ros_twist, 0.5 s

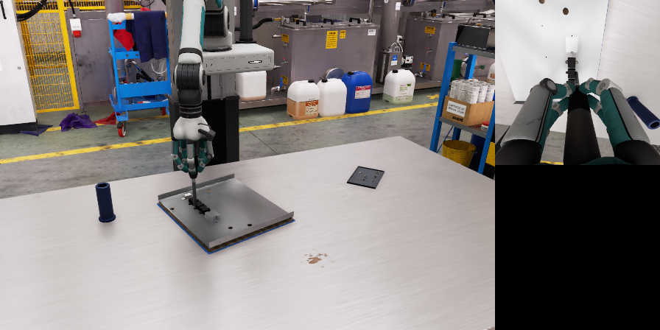R 611 -247 150, 4 -2 -100, -63 -77 -1, 21, tips 0 -20 146, 19 -8 146, 13 14 145, -8 16 145, -18 -3 145. Base. Camera 1704 -528 650, -85 35 -40, 38 93 0

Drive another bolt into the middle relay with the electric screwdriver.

twist: {linear: {x: -0.003, y: 0.002, z: -0.008}, angular: {x: 0.00, y: 0.00, z: 0.00}}
gripper: {position: 0.023}
thumb: {thumb_x: 0.000, thumb_y: 0.000, thumb_z: 0.000}
index: {index_x: 0.000, index_y: 0.000, index_z: 0.000}
middle: {middle_x: 0.000, middle_y: 0.000, middle_z: 0.000}
ring: {ring_x: 0.000, ring_y: 0.000, ring_z: 0.000}
little: {little_x: 0.000, little_y: 0.000, little_z: 0.000}
cmd_vel: {linear: {x: 0.000, y: 0.000}, angular: {z: 0.000}}
